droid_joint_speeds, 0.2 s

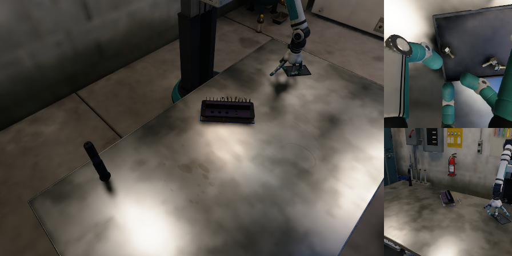R joints 2 65 80 0 35 9, 659 -15 13, -1 0 -100, 98 -19 -1, 34, tips 0 -25 133, 113 -37 129, 15 20 133, -14 20 132, -109 -35 133. Torso joints 755. Base. Camera 1110 -1314 973, -45 46 -76, 72 69 -1

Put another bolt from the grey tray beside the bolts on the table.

[-0.01, 0.07, -0.06, 0.00, -0.02, 0.01, 0.78, 0.000, 0.000, 0.000, 0.000, 0.000, 0.000, 0.000, 0.000, 0.000, 0.000, 0.000, 0.000, 0.000, 0.000, 0.000, 0.000, 0.000, 0.000, 0.00]
